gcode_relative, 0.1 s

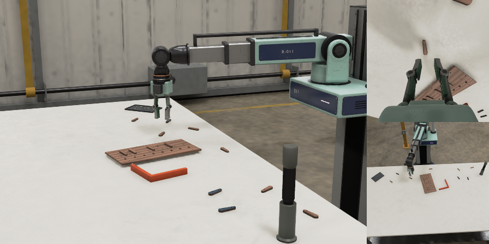R 679 -161 84, -1 0 -100, -76 64 0, 30. Base. Camera 1272 1816 601, -31 -91 -26, -95 33 -1

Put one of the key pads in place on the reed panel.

G91 G1 X0.1 Y-0.3 Z-7.2 A0.1 B-0.4 C0.4 S30.0
